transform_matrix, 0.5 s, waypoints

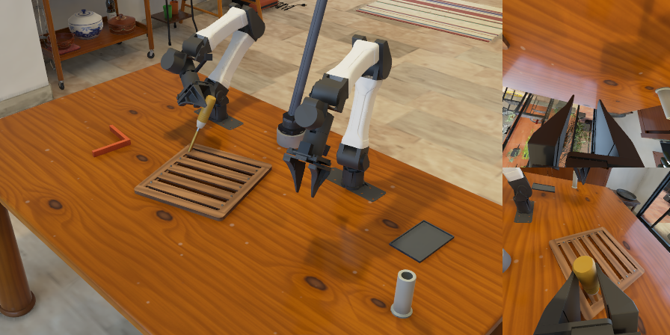R 234 -134 173, 33 80 -50, 91 -14 39, 31. L 346 366 148, 56 14 -82, -24 97 0, 40. Camera 1321 1198 1026, -58 -61 -54, -72 69 -2
right matrix: -0.238 0.912 0.334 0.234 0.589 -0.138 0.796 -0.134 0.772 0.386 -0.505 0.173; gripper: 0.031
left matrix: -0.793 -0.238 0.561 0.346 -0.193 0.971 0.139 0.366 -0.578 0.002 -0.816 0.148; gripper: 0.040

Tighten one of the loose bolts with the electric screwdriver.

right matrix: -0.260 0.904 0.340 0.236 0.601 -0.124 0.790 -0.129 0.756 0.409 -0.511 0.195; gripper: 0.021
